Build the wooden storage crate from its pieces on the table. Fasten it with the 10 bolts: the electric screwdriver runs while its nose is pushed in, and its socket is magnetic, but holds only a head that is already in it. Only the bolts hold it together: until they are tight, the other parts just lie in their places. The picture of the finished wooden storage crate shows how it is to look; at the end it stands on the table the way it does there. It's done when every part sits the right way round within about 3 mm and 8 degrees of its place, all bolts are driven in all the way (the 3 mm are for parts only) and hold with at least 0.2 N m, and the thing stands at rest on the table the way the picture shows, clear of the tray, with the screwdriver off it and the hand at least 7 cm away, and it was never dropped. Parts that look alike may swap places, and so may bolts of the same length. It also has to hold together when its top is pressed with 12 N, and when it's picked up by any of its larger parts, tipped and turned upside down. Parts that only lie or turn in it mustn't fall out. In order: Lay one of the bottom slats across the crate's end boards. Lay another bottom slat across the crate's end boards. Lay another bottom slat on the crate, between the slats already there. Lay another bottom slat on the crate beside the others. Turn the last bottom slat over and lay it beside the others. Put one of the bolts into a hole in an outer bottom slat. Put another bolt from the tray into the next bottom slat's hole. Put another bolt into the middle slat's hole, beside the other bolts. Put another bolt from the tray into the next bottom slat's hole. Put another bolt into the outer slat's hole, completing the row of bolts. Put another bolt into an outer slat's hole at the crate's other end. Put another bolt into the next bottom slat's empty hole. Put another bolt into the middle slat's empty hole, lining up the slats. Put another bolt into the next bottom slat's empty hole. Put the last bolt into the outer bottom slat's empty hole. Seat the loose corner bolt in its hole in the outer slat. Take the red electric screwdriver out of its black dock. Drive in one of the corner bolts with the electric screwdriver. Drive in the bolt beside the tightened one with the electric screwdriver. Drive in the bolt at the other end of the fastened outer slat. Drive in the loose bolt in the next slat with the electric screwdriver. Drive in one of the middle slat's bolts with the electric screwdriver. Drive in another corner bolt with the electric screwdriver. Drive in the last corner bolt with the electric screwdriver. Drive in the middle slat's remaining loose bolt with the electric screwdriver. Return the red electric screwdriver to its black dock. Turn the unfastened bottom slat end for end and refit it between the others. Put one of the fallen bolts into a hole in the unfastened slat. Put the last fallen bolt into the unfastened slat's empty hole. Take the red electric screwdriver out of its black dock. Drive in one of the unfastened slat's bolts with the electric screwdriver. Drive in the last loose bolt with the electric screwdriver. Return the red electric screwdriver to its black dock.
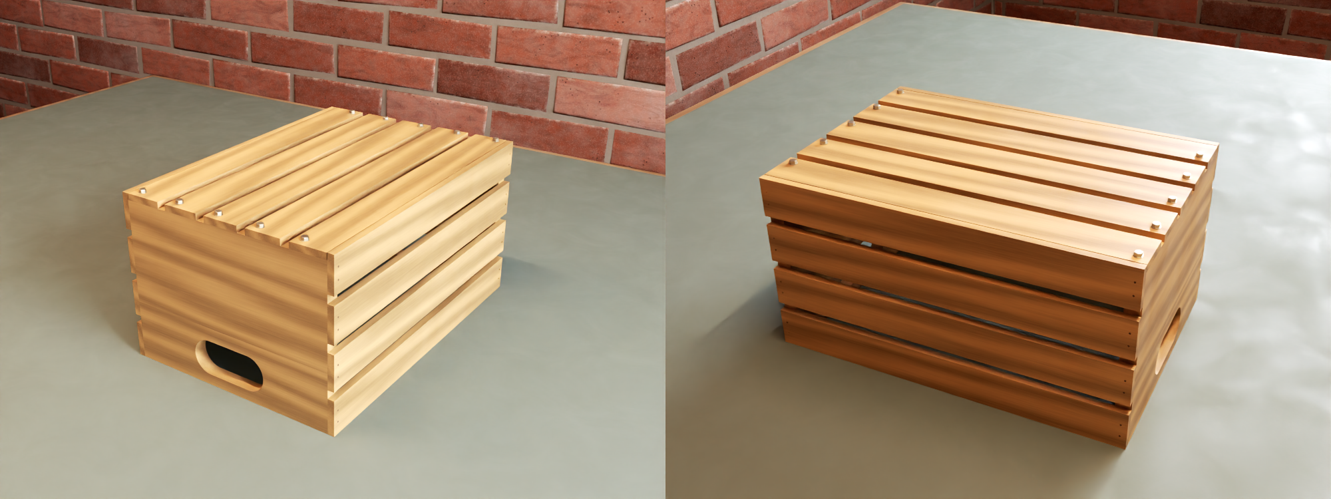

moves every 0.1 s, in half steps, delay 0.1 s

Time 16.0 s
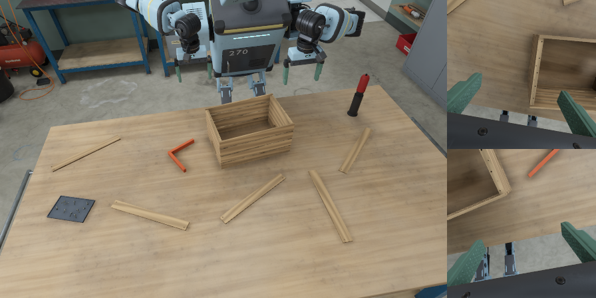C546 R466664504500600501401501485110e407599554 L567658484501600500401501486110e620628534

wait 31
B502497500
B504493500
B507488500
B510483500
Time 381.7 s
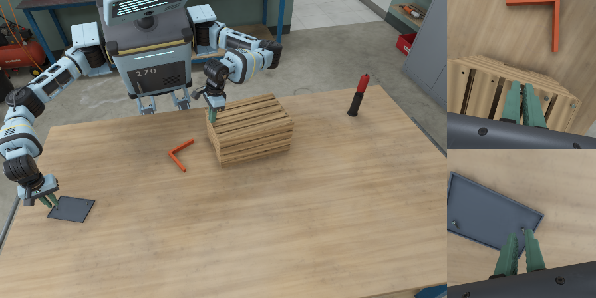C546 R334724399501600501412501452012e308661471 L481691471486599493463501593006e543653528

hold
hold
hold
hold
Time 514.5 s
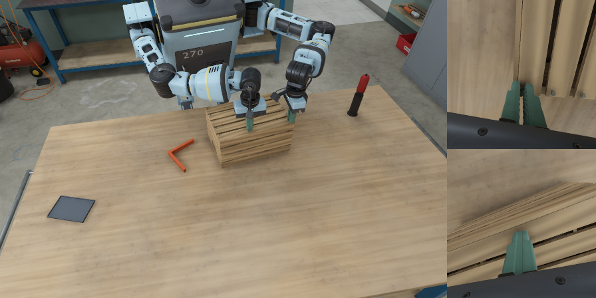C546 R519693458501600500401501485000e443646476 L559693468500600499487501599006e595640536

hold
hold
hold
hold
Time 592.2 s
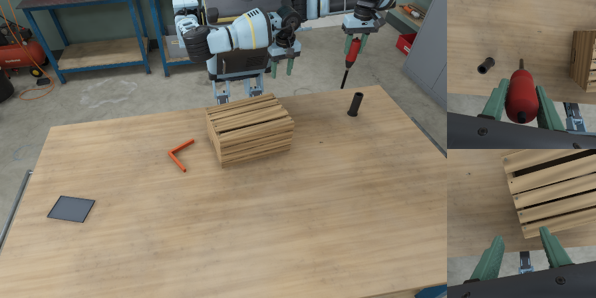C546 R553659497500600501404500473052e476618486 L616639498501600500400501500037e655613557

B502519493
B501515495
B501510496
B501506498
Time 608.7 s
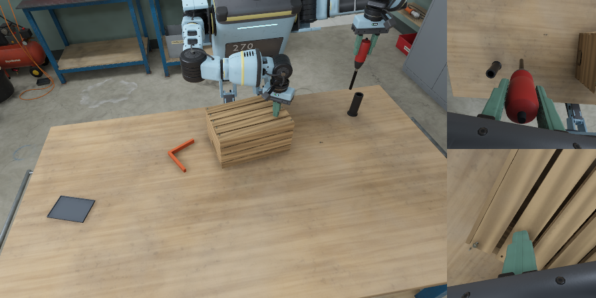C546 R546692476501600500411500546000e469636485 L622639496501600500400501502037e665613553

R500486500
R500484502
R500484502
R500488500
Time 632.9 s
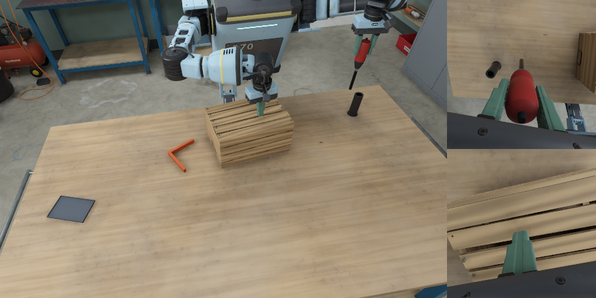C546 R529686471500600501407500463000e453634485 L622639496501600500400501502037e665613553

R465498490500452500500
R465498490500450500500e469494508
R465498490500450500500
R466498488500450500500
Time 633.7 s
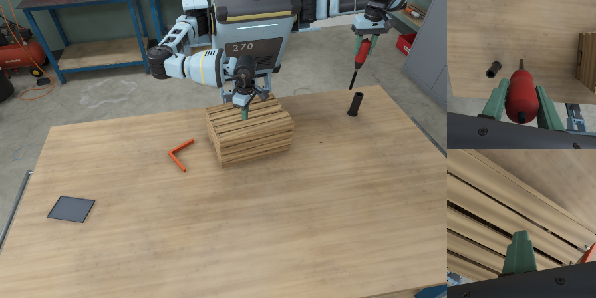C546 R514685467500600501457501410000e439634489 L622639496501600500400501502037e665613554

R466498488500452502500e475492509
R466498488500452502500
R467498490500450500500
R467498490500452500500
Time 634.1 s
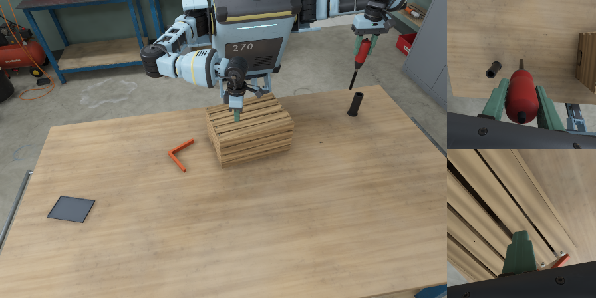C546 R506685465499600501494501400000e434633491 L622639496501600500400501502037e665613553

R469500490500456500500
R475506493500464500500
R485516496500478500500
R494520499
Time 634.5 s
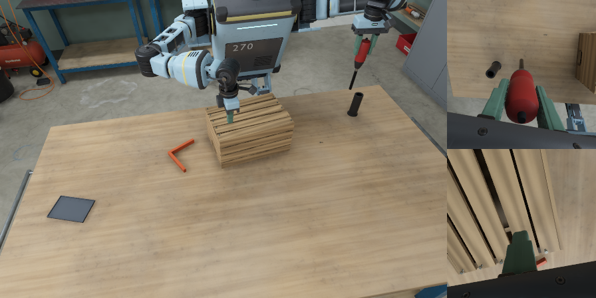C546 R500685463500600501524501403000e429634493 L622639496501600500400501502037e665613553

hold
R500502500498500500500
hold
hold
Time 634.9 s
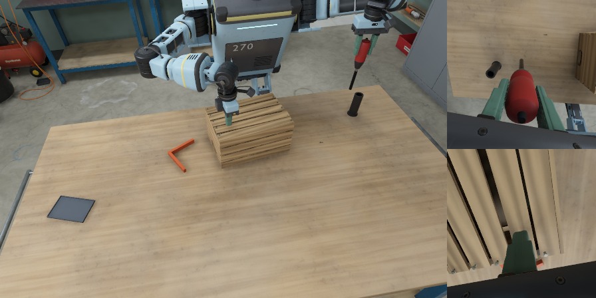C546 R499688463500600501530501405000e428635493 L622639496501600500400501502037e665613553

hold
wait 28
R494494503500500500540
R481482506500500500540
R459470511500500500540
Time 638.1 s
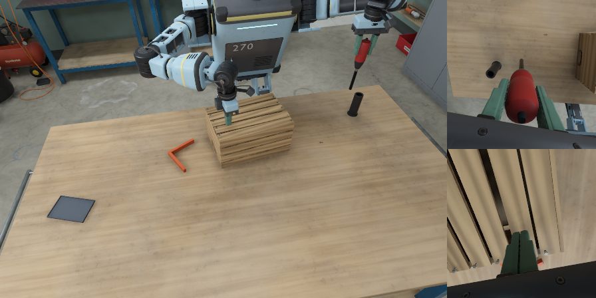C546 R498687463499600501530501405007e427635494 L622639496501600500400501502037e665613553

R432464520500500500537e442478535
R412460526
R407458529
R407460529
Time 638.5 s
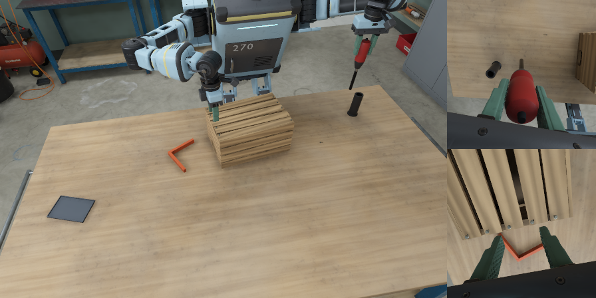C546 R482679468500600501530501405052e416631501 L622639496501600500400501502037e665613553

R408460527
R418464524
R438472519
R461482513
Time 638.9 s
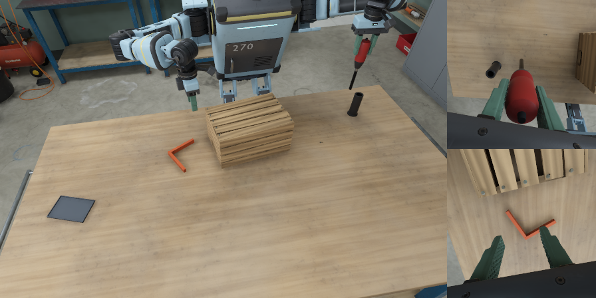C546 R463670473500600501530501405052e401630515 L622639496501600500400501502037e665613553

R483492506
hold
hold
hold
hold
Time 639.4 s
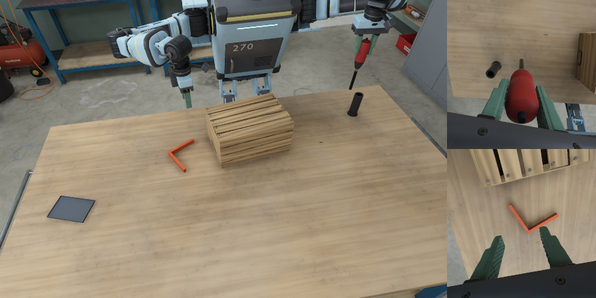C546 R460669474500600501530501405052e398629519 L622639496501600500400501502037e665613553

B500497500
B500492500
B500487500
R496502498 B500481500
B500476500
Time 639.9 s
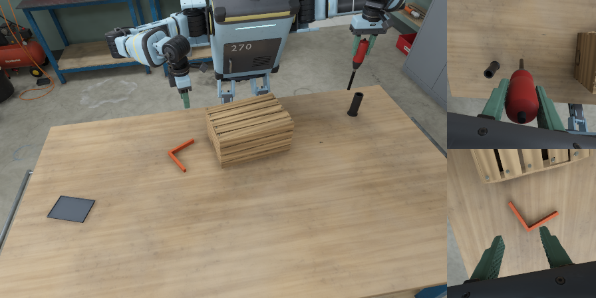C546 R457669474499600501530501405052e395629518 L620639496501600500400501502037e662613553

B500473500
B500470500
B500467500
B499465500
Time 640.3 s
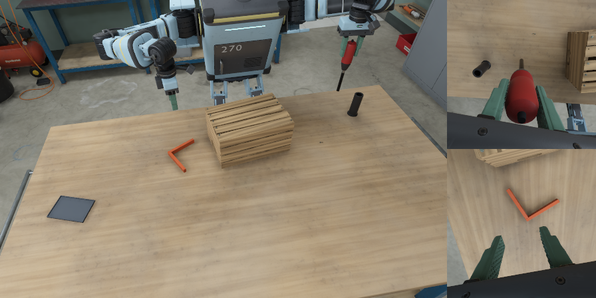C546 R445669472499600501530501405052e384629516 L608639494501600500400501502037e650613551

B499465500
B500465500
B500466500
B500467500
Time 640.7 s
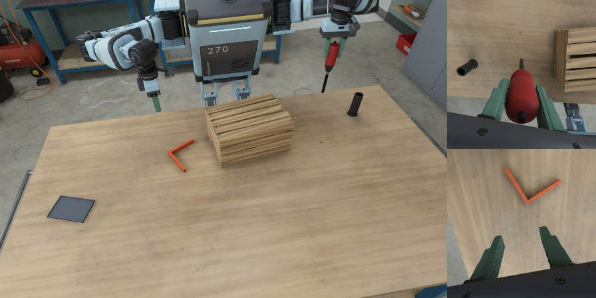C546 R430669470500600501530501405052e368629514 L592639492501600500400501502037e635613549

B500470500
B500473500
B500477500
B500482500
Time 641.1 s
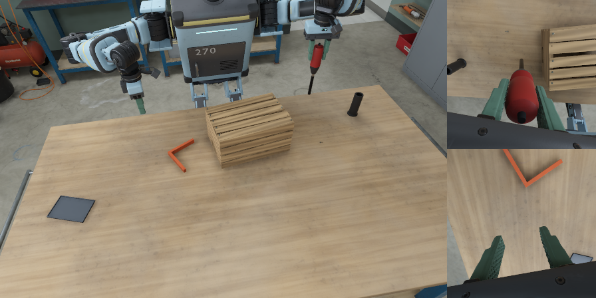C546 R416669468500600501530501405052e355629513 L578639490501600500400501502037e621613548

B500488500
B500493500
hold
hold
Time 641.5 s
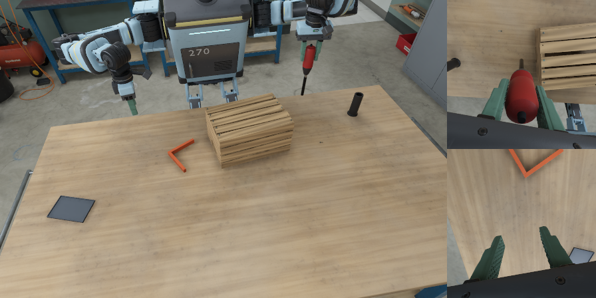C546 R410669468500600501530501405052e349629512 L572639489501600500400501502037e615613547

hold
hold
hold
hold
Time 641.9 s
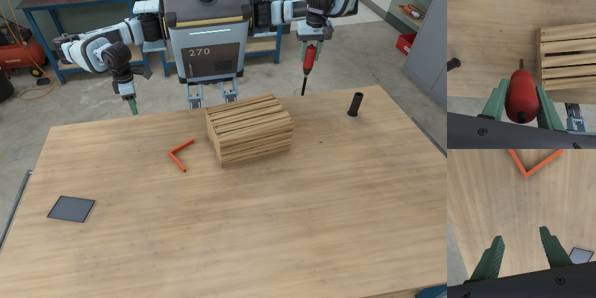C546 R411669468499600501530501405052e349629512 L573639489501600500400501502037e615613547

hold
hold
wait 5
L498498500
L482500500
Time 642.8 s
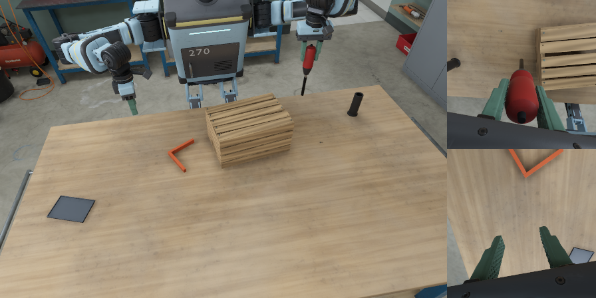C546 R410669468500600501530501405052e349629512 L573639489501600500400501502037e615613547

L458502501
L432504500
L413506498
L405506499e466478452
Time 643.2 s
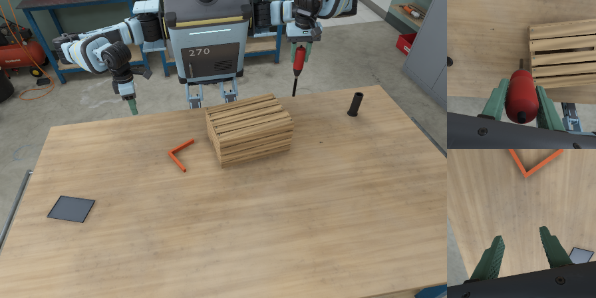C546 R410669468499600501530501405052e349629512 L562640489501600500400501502037e613612543

L401506499
L399508500
L397510500e447478446
L399506500
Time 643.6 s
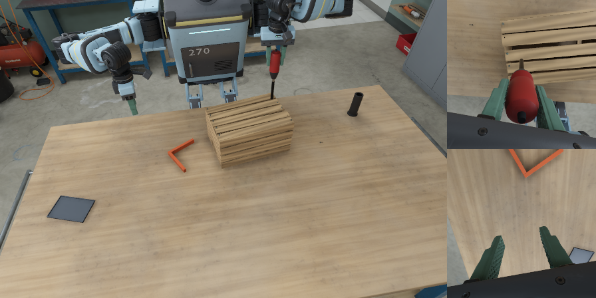C546 R410669468499600501530501405052e349629512 L542642489501600500400501502037e604607531

L400504502
L400504502
L400510502e430480452
L399510500
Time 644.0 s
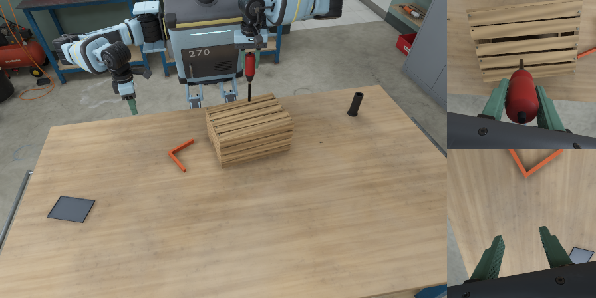C546 R410669468499600501530501405052e349630512 L517644489501600500400501502037e590603518

L401510497
L401512499
L401508499e414488470
L405508501
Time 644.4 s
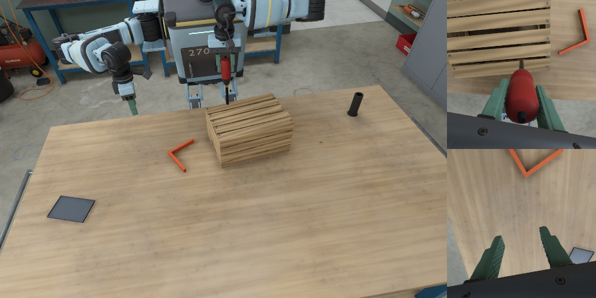C546 R410669468499600501530501405052e349629512 L498646489501600500400501502037e572600509

L414508502
L437504499
L462506498
L482504500
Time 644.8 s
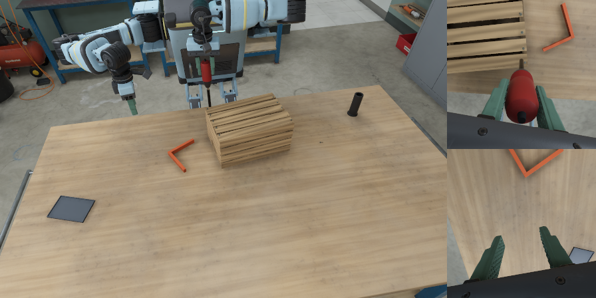C546 R410669468500600501530501405052e349630512 L478649489501600500400501502037e555599504

hold
L500498500
hold
hold
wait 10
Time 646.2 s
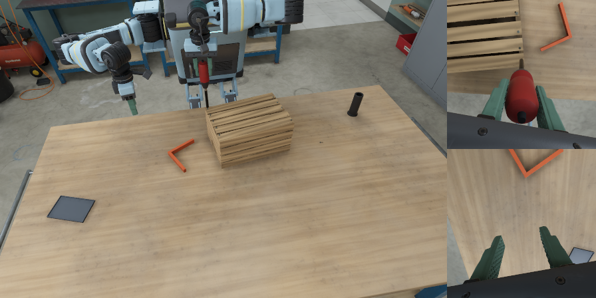C546 R410669468500600501530501405052e349630512 L477649489501600500400501502037e552599503

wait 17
L499504506
L497508512
L499510510
L499508508
